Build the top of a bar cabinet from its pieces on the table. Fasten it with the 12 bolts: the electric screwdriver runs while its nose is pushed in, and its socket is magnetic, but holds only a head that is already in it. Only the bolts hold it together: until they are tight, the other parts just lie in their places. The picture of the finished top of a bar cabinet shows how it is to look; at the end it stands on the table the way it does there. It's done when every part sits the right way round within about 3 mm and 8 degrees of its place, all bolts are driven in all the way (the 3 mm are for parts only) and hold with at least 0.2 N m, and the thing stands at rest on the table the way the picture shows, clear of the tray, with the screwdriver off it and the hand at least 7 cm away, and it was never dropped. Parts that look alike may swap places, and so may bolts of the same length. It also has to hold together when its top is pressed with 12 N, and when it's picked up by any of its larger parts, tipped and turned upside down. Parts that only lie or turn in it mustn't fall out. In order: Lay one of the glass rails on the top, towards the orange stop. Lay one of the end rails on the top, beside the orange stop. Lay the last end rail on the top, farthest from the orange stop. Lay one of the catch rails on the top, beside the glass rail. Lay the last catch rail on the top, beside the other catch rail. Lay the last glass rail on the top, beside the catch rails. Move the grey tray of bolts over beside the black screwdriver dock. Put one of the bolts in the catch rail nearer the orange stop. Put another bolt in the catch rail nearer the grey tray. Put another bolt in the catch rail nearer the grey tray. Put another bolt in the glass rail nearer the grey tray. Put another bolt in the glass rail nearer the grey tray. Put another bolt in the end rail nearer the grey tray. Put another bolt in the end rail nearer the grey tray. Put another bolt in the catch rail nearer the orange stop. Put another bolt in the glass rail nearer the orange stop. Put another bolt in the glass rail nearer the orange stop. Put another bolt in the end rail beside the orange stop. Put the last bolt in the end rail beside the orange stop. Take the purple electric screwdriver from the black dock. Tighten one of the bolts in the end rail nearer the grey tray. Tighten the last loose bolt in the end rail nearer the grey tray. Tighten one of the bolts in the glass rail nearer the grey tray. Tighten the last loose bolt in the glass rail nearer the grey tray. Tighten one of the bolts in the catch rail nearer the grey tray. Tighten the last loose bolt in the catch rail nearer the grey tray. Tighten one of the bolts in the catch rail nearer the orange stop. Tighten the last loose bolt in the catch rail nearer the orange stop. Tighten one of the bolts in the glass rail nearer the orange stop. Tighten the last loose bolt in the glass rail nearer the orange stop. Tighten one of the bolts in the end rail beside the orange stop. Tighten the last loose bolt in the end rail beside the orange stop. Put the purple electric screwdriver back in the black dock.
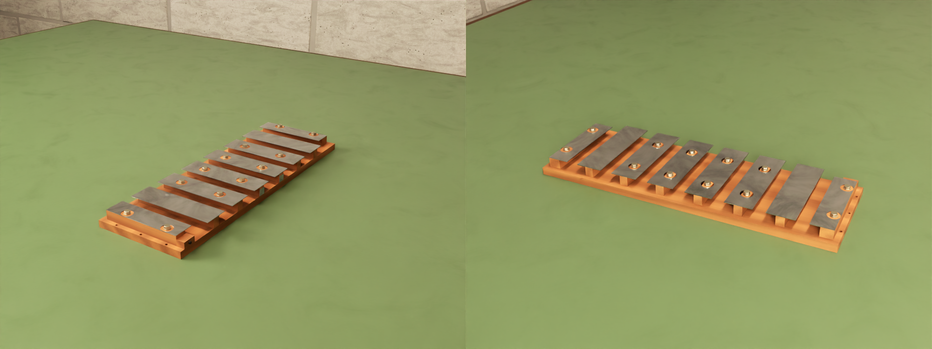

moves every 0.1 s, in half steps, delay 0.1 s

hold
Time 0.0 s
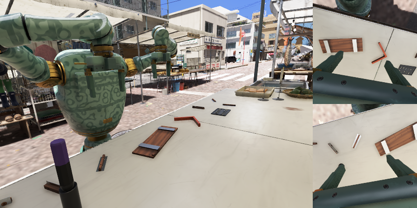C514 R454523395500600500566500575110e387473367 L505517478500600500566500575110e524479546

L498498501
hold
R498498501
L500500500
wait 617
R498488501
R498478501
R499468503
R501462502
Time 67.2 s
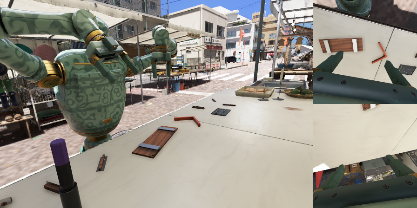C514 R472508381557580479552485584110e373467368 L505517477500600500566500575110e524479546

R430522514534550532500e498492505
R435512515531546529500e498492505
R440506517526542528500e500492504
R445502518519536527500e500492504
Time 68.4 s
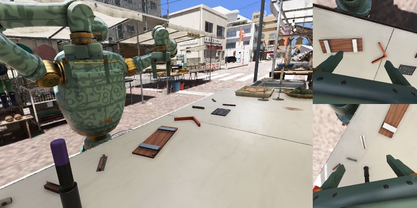C514 R440513389501600499599499516110e370464369 L505517478500600500566500575110e524479546

hold
hold
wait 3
R498502501
R498510501
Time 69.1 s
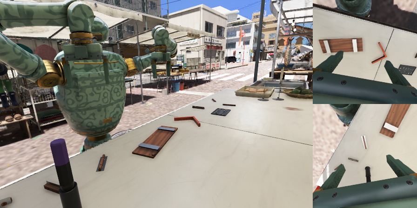C514 R440513390500600500599500515110e370464369 L505517478500600500566500575110e524479546

R498524501501500502476
R498544501
R498562501500500500460
R498574501500500500477
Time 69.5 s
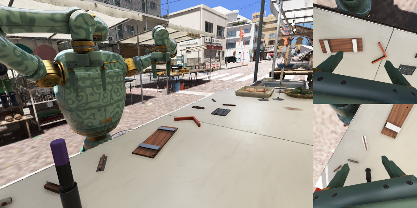C514 R440523390499600500599501515068e371468367 L505517478500600500566500575110e524479546

R498584501500500500472
R499586503
R501586504499500498488
R501584502
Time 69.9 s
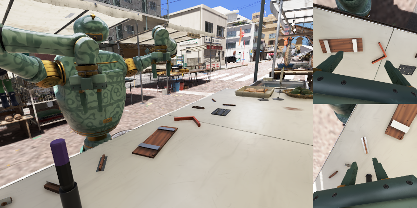C514 R440540390499600500599501515029e373475364 L505517478500600500566500575110e524479546

R497586499e509554484
R499586498
R499586498
R498586501
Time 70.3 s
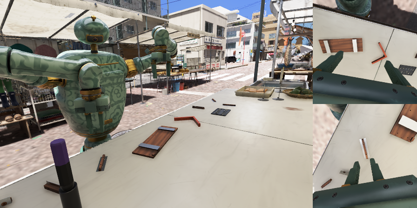C514 R440559390499600500599501515028e375487361 L505517477500600500566500575110e524480545

R497584503
R500576500
R499562498
R497542499
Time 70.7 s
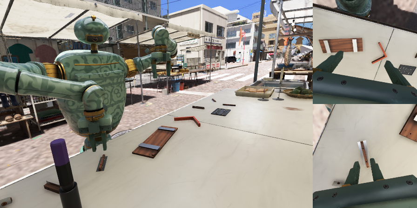C514 R440579390499600500599501515028e379499359 L505517478500600500566500575110e524480545

R498524501
R501510502
hold
hold
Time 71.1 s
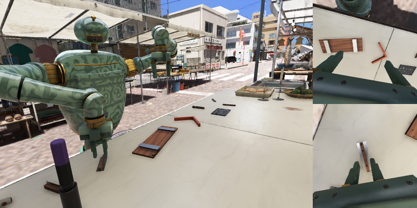C514 R440582390500600500599500515028e380501359 L505517478500600500566500575110e524480545

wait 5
R498502501
R500506500
R500514500
R501522502502500499500
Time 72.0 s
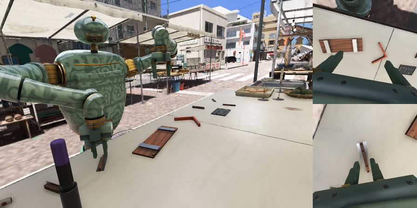C514 R440583390500600500599500515028e380502359 L505517478500600500566500575110e524480545

R500524500
R498522501
R498516501
R498510501
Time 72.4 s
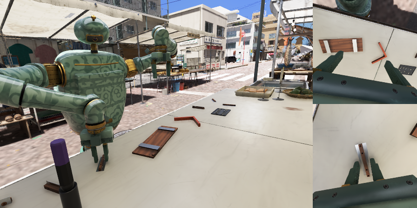C514 R440588390500600501599500515028e380505359 L505517478500600500566500575110e524480545

R500506500
hold
hold
R498498501500500500472
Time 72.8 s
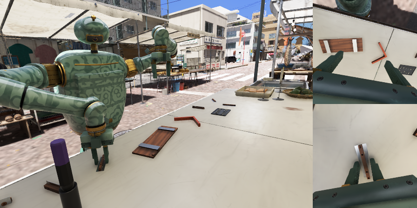C514 R440590390500600500599500515028e381506359 L505517478500600500566500575110e524480545

hold
R500500500
R500500500
hold
hold
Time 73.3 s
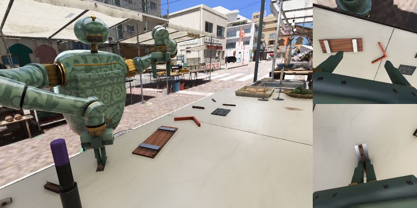C514 R440590390500600500599500515008e380505359 L505517478500600500566500575110e524480545

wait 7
R500498500 L498500501498500501500
R500492500 L496504495495502504500
R501482502 L493510488490504508500
R501470502 L489520477482508514500
R500460504501500497500 L484528465473510519500
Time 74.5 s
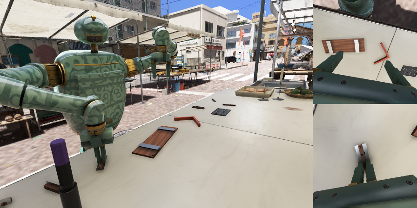C514 R440587390500600500599500515008e380503359 L504519475496600494567507574110e525485546

R506456510506502493500 L481534458466514524500
R516458518513504490500 L478538455461514526500
R525462525523506482500 L477540453459514527500
R532468532529508476500 L477540453459514527500
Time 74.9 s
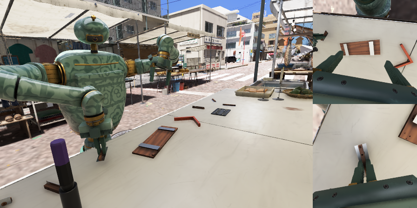C514 R442579392505600505599494514008e377501359 L500526467479594474570533563110e526495549

R538474537537510473500 L477540451456514526500
R541474538540510471500 L477538453456514524500
R543474539542510471500 L477540453454512525500
R541476540542510471500 L477540451455510522500
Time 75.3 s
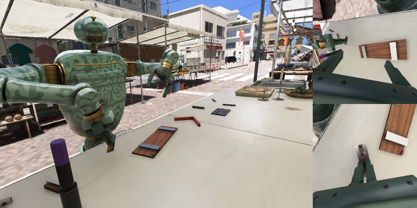C514 R451571401528590533596471501008e369506359 L494536455455573448566566536110e525512555

R541476540542510471500 L478538450455508522500
R543474539542508471500 L478538450453508523500
R541474540543508472500 L479538452452506521500
R542474541544508474500 L477538453454504520500
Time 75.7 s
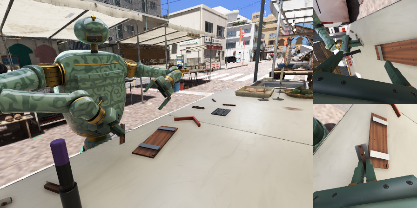C514 R461566409548568556587453482008e366515360 L489545444440542432554584505110e522528554

R542474541544506474500 L478538455453502518500
R541476540545506474500 L481536458457502517500
R541476540545504474500 L486526465467500515500
R541474538544504474500e511598534 L487518473477498511500e456572474
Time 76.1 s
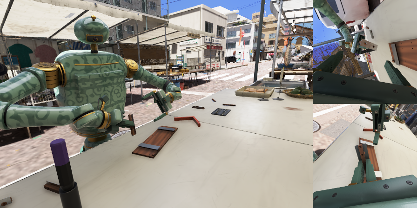C514 R470560418560536571576447462008e368530363 L485553435434510425542587475110e513548547

R536476531541504478500e509602546 L490510487485498506500
R528482528534504482500e509594550 L494506496493500503500e480526493
R520488522525502486500
R512494515516502492500
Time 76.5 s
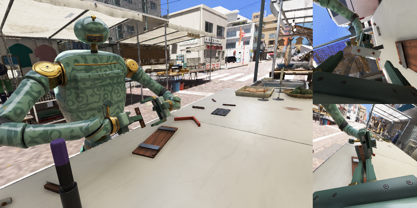C514 R477556424565509576568449448008e370545370 L483555432434500425538586467110e509555545

hold
R499500503502500499500
hold
L500498500
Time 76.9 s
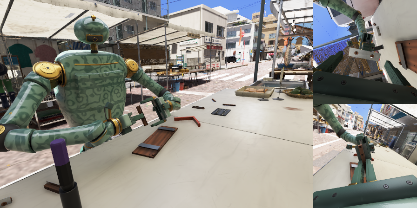C514 R478555426566500575566450443008e371550373 L483555432434500425538586467110e508555545

R500498500
hold
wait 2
L497500497
L493500492
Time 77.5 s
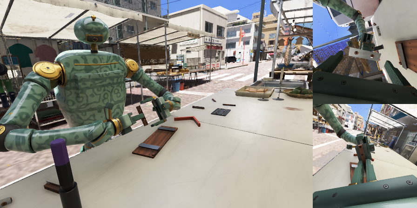C514 R478555426566501576566450443008e371550373 L483555432434500425538586467110e508555545

L488498485
L484498482499500503500
L484498482
L484498482
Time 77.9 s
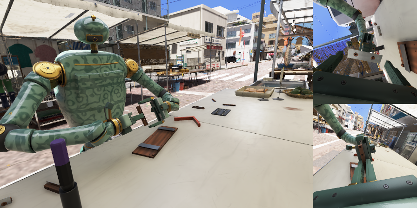C514 R478555426566501576566450443008e371550373 L480555428434499425537587466110e508557541

L485500484
L486500486
L492500490
L496500495
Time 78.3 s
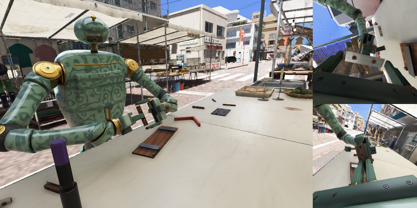C514 R478555426566501576566450443008e371550373 L478555425434499425537587466110e508558539

L497500497
hold
hold
L501498502500500500460
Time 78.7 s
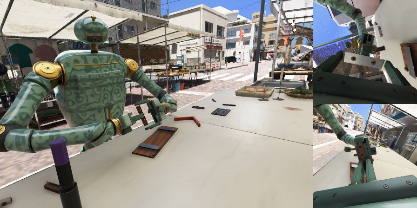C514 R478555426566501576566450443008e371550373 L477555424434499425537587466110e507558538

L501498502500500500460
L500500500500500500460
L500500500500500500490
L500500500500500500490
L500500500500500500490
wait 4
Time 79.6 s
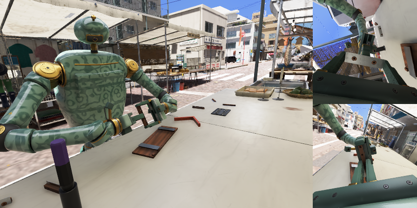C514 R478555425566501575566450443008e371550373 L477555424434499425536587466096e507558538

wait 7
R499498503499500498521
hold
hold
hold
R497500499
R493500494e493508505
